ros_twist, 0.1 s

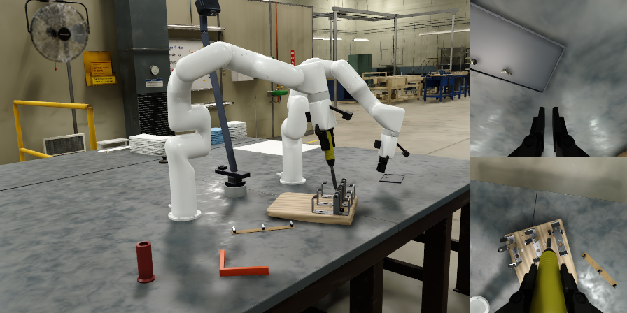R 489 -7 282, 17 9 -98, 17 -98 -6, 33. L 397 569 77, -17 -15 -97, 67 -75 0, 11. Camera 1361 -1286 538, -71 68 -19, 69 72 -4

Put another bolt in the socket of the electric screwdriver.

right_twist: {linear: {x: 0.015, y: 0.001, z: -0.112}, angular: {x: 0.02, y: -0.04, z: 0.02}}
right_gripper: {position: 0.000}
left_twist: {linear: {x: -0.025, y: 0.094, z: -0.017}, angular: {x: -0.04, y: 0.02, z: 1.31}}
left_gripper: {position: 0.011}
